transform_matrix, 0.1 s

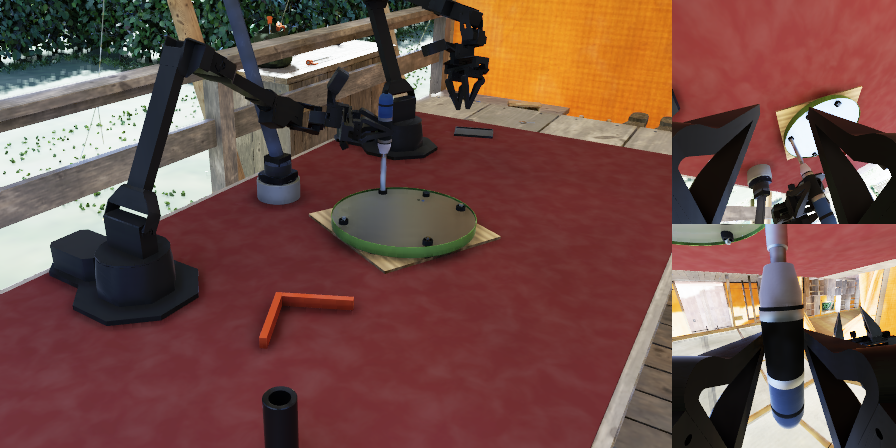R 228 97 180, 82 56 -14, -56 83 1, 31. L 296 336 190, 12 -33 -94, 76 -58 30, 44. Camera 879 -1085 589, -50 75 -43, 83 55 0
right matrix: -0.121 -0.560 0.819 0.228 -0.064 0.828 0.557 0.097 -0.991 0.015 -0.136 0.180; gripper: 0.031
left matrix: 0.643 0.756 0.119 0.296 0.744 -0.580 -0.332 0.336 -0.181 0.302 -0.936 0.190; gripper: 0.044

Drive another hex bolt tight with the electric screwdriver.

right matrix: -0.123 -0.560 0.819 0.228 -0.064 0.828 0.557 0.097 -0.990 0.016 -0.137 0.180; gripper: 0.027
left matrix: 0.644 0.756 0.119 0.296 0.744 -0.581 -0.330 0.336 -0.181 0.301 -0.936 0.190
